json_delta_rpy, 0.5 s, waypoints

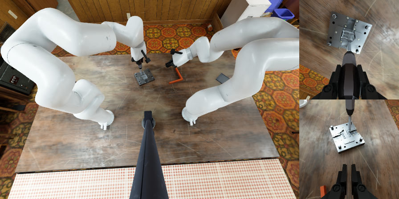R 431 -182 150, 0 77 -64, 100 0 0, 8. L 435 45 199, 5 2 -100, -64 77 -2, 29. Camera -104 -3 782, 36 -2 -93, -5 -100 0

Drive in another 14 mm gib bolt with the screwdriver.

{"right": {"position": {"x": 0.0, "y": 0.0, "z": -0.1}, "grip": 0.10}, "left": {"position": {"x": 0.4, "y": 2.2, "z": -7.4}, "rotation": {"roll": 0.3, "pitch": -0.4, "yaw": 0.1}, "grip": 0.00}}
